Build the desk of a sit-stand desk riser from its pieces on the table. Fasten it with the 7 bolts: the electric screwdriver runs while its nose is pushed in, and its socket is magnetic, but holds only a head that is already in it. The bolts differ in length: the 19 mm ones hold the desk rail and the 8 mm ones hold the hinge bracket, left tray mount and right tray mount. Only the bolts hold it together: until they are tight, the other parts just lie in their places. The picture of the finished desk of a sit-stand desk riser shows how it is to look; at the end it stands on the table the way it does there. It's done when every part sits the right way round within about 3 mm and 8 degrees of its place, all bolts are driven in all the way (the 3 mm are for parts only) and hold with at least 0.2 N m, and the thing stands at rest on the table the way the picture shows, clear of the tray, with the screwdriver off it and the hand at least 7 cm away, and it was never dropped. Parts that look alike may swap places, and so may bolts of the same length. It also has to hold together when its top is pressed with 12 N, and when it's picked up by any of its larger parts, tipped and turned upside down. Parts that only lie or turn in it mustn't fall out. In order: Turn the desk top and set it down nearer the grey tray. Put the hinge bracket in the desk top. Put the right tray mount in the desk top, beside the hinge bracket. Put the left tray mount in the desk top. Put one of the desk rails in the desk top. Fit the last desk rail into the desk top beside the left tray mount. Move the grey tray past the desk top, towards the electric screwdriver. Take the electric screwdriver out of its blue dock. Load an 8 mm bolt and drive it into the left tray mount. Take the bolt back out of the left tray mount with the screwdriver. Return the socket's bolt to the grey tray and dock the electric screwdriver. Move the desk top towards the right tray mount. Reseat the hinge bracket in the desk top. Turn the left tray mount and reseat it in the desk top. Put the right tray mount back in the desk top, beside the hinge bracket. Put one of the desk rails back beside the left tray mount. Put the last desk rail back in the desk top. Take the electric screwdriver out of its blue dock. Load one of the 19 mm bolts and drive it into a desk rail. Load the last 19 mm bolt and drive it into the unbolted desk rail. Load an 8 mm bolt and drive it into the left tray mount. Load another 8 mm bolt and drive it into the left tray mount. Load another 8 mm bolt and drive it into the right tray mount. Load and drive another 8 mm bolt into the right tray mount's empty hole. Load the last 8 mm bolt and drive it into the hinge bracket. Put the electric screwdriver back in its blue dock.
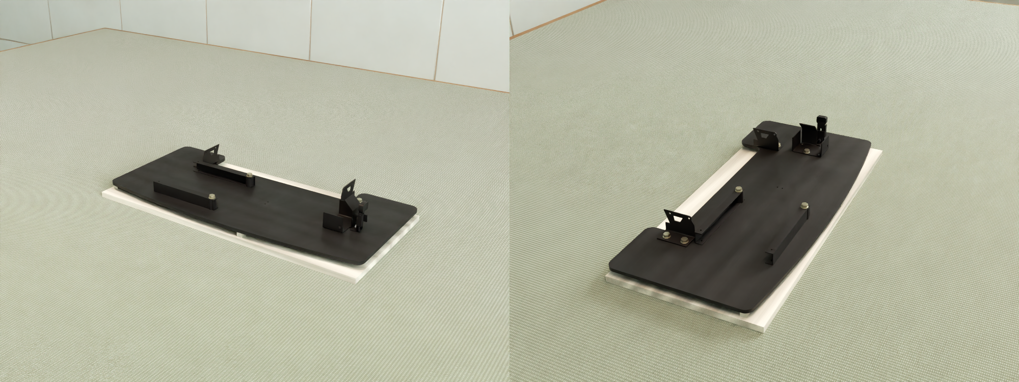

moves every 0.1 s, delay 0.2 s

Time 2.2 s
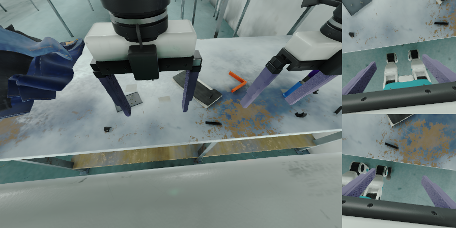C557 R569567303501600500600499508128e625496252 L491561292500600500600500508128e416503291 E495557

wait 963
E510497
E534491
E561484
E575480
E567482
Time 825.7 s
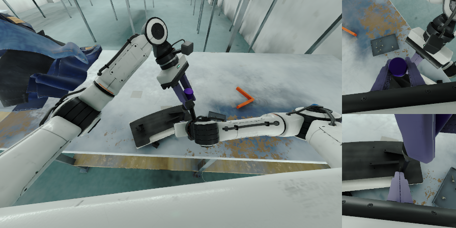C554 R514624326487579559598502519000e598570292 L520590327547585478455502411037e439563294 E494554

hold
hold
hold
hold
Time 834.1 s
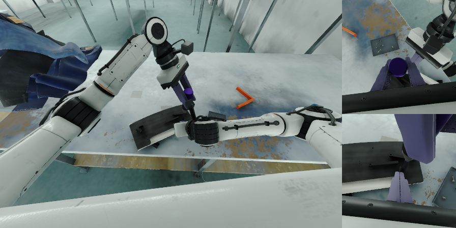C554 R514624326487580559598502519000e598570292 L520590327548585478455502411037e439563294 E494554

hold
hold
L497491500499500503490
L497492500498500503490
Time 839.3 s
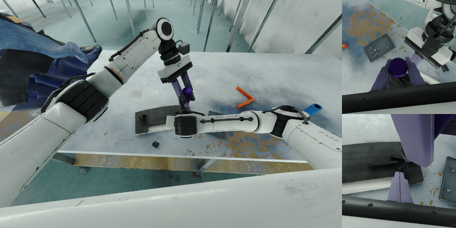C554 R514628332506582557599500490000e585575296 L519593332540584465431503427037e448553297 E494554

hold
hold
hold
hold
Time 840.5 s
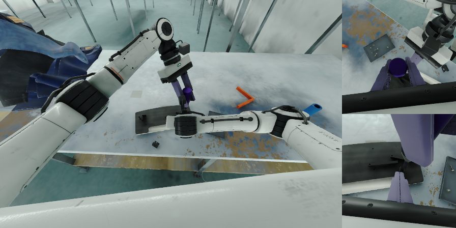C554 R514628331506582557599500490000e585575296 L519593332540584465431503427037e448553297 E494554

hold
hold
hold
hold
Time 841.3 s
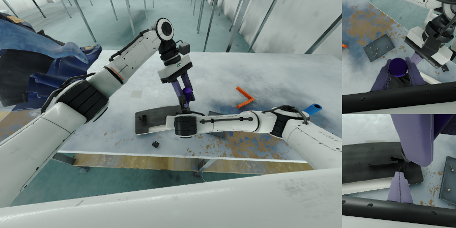C554 R514628331506582557599500490000e585575296 L519593332540584465431502427037e448553297 E494554

hold
hold
hold
hold
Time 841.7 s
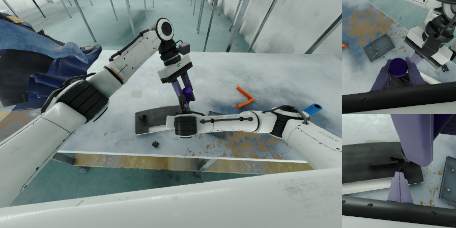C554 R514628331506582557599500490000e585575296 L519593332540584465431502427037e448553297 E494554

hold
hold
hold
hold
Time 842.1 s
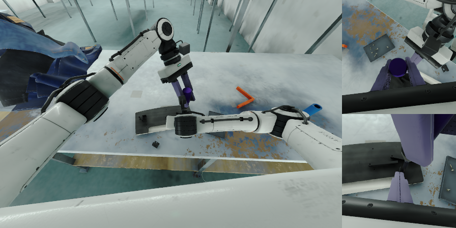C554 R514628331506582557599500489000e585575296 L519594332540585465431502428037e448552297 E494554

hold
hold
hold
hold
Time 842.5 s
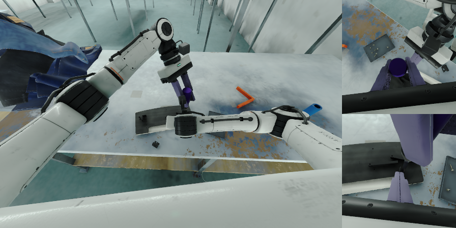C554 R514628331506582557599500489000e585575296 L519594332540584465431502427037e448553297 E494554

hold
hold
hold
hold
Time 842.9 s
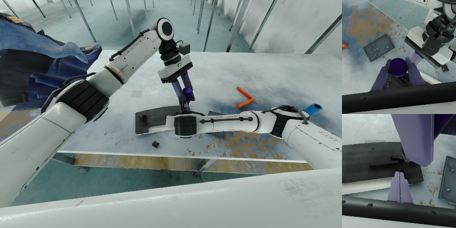C554 R514628331506582557599500489000e585575296 L519594332540584465431502427037e448552297 E494554

hold
hold
hold
hold
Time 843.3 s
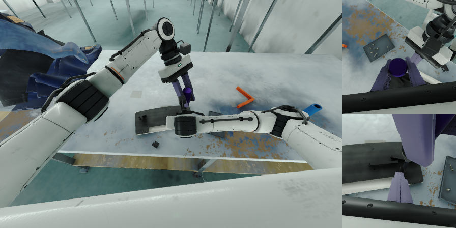C554 R514628331506582557599500489000e585575296 L519594332540585465431502428037e448552297 E494554

hold
hold
hold
hold
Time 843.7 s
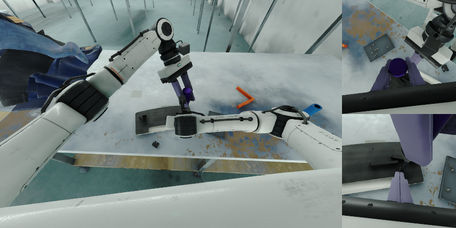C554 R514628331506582557599500489000e585575296 L519594332540584465431502427037e448553297 E494554

hold
hold
hold
hold
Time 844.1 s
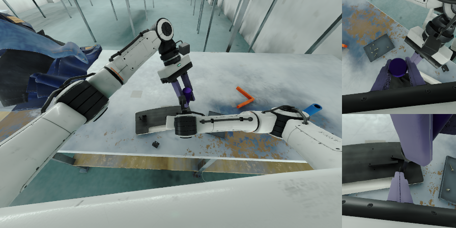C554 R514628331506582557599500489000e585575296 L519594332540584465431502427037e448553297 E494554

hold
hold
hold
hold
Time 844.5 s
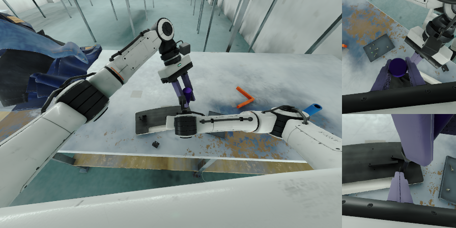C554 R514628331506582557599500489000e585575296 L519594332540585465431502428037e448552297 E494554

hold
hold
hold
hold
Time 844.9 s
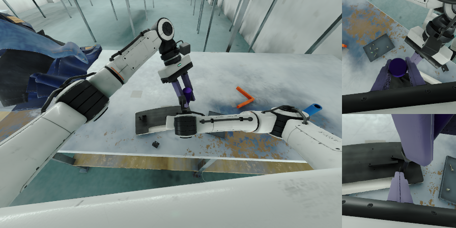C554 R514628331506582557599500489000e585575296 L519594332540585465431502428037e448552297 E494554

hold
hold
hold
hold
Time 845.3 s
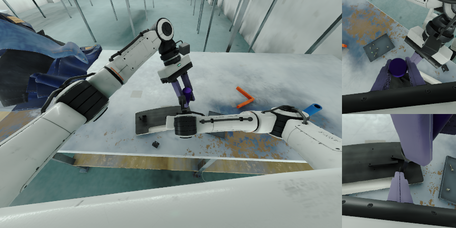C554 R514628331506582557599500489000e585575296 L519594332540585465431502427037e448553297 E494554

hold
hold
hold
hold
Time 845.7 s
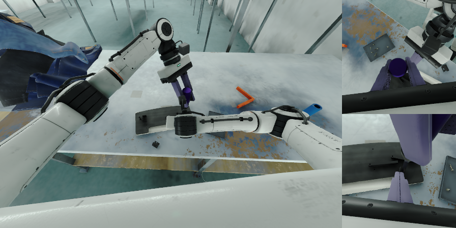C554 R514628331506582557599500489000e585575296 L519594332540585465431502427037e448553297 E494554

hold
hold
hold
hold
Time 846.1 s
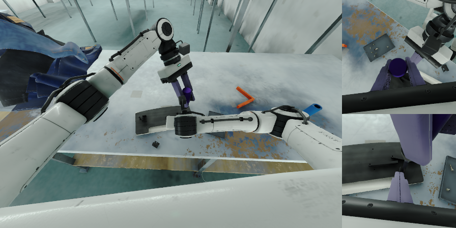C554 R514628331506582557599500489000e585575296 L519594332540585465431502427037e448553297 E494554

hold
hold
hold
hold
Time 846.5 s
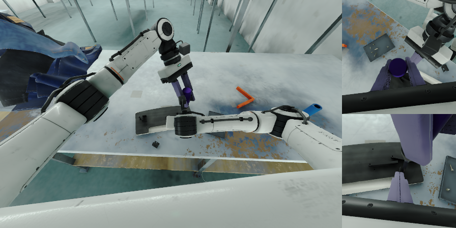C554 R514628331506582557599500489000e585575296 L519594332539585465431502428037e448552297 E494554

hold
L499502500
hold
hold
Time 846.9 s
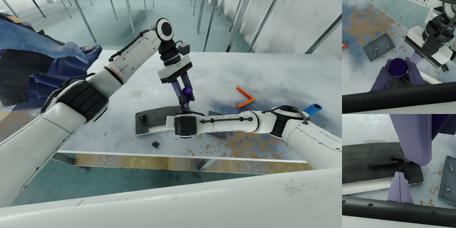C554 R514628331506582557599500489000e585575296 L519594332540585465431502427037e448553297 E494554

hold
hold
hold
hold
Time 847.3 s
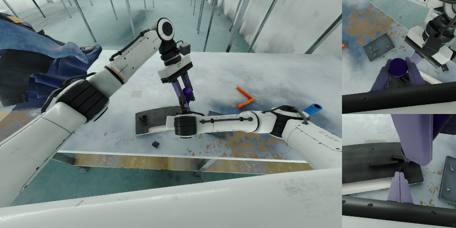C554 R514628331506582557599500489000e585575296 L519594332540585465431502427037e448552297 E494554

hold
hold
hold
hold
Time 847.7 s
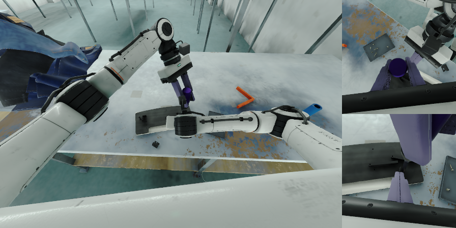C554 R514628331506582557599500489000e585575296 L519594332540585465431502427037e448553297 E494554

hold
hold
hold
hold
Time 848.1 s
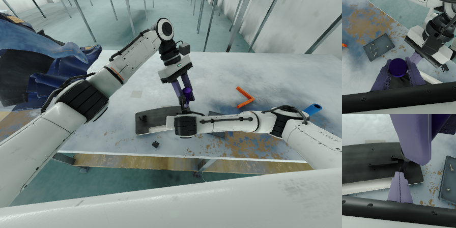C554 R514628331506582557599500489000e585575296 L519594332539585465431502427037e448552297 E494554

hold
hold
hold
hold
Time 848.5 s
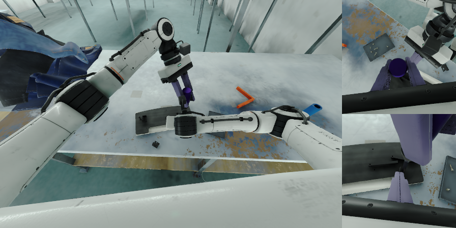C554 R514628331506582557599500489000e585575296 L519594332540585465431502427037e448552297 E494554

hold
hold
hold
hold
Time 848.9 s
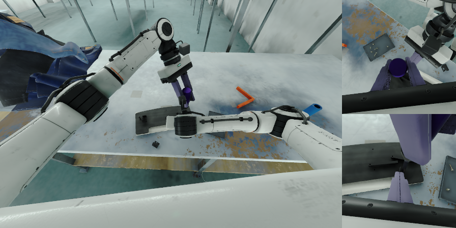C554 R514628331506582557599500489000e585575296 L519594332540585465431502427037e448553297 E494554

hold
hold
hold
hold
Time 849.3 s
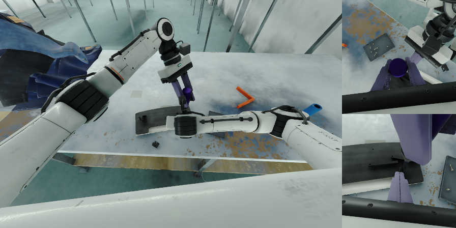C554 R514628331506582557599500489000e585575296 L519594332540585465431502427037e448552297 E494554

hold
hold
hold
hold
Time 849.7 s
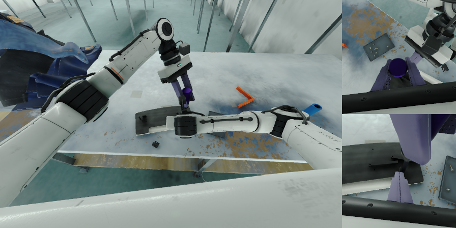C554 R514628331506582557599500489000e585575296 L519594332540585465431502427037e448553297 E494554

hold
hold
hold
hold
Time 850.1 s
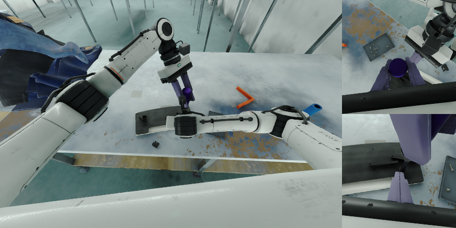C554 R514628331506582557599500489000e585575296 L519594332540585465431502427037e448553297 E494554

hold
hold
hold
hold
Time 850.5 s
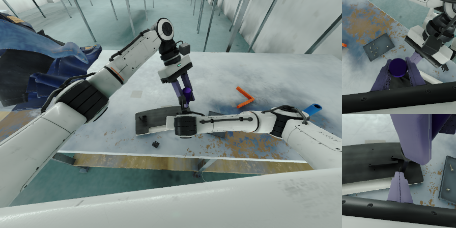C554 R514628331506582557599500489000e585575296 L519594332539585465431502427037e448552297 E494554

hold
hold
hold
hold
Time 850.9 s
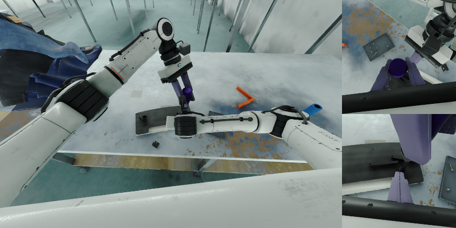C554 R514628331506582557599500489000e585575296 L519594332539585465431502427037e448552297 E494554

hold
hold
hold
hold
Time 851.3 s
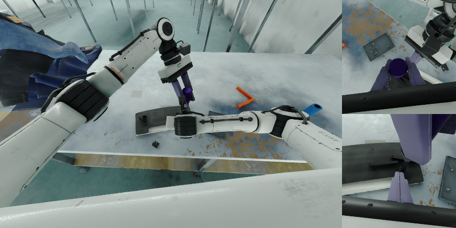C554 R514628331506582557599500489000e585575296 L519594332539585465431502427037e448552297 E494554

hold
hold
hold
hold
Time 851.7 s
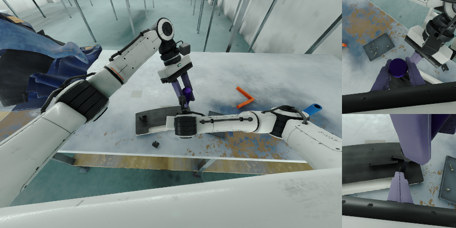C554 R514628331506582557599500489000e585575296 L519594332539585465431502427037e448552297 E494554

hold
hold
L499502499
hold
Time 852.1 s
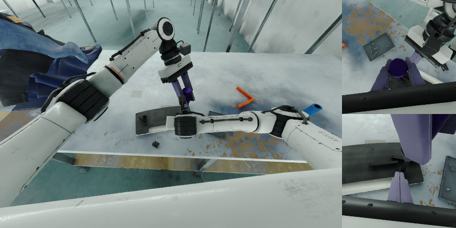C554 R514628331507582557599500489000e585575296 L519594332539585466431502427037e448552297 E494554

hold
hold
hold
hold
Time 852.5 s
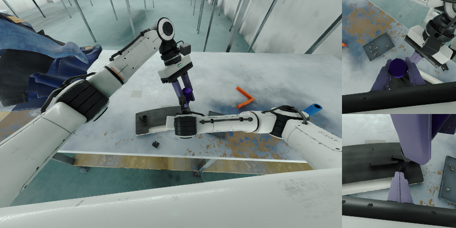C554 R514628331506582557599500489000e585575296 L519594332539585466431502427037e448552297 E494554

hold
hold
hold
hold
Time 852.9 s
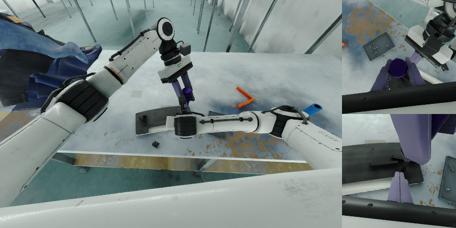C554 R514628331507582557599500489000e585575296 L519594332539586466431502427037e448553297 E494554

hold
hold
hold
hold
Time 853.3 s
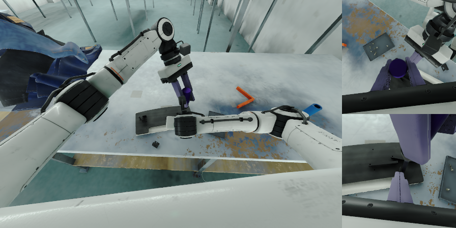C554 R514628331506582557599500489000e585575296 L519594332539585466431502427036e448552297 E494554

hold
hold
hold
hold
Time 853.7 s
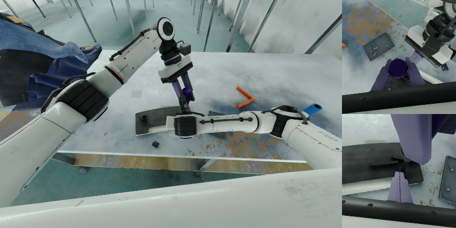C554 R514628331506582557599500489000e585575296 L519594332539586466431502427037e448552297 E494554

hold
hold
hold
hold
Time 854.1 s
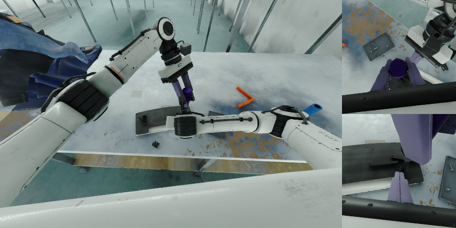C554 R514628331507582557599500489000e585575296 L519594332539586466431502427037e448552297 E494554

hold
hold
hold
hold
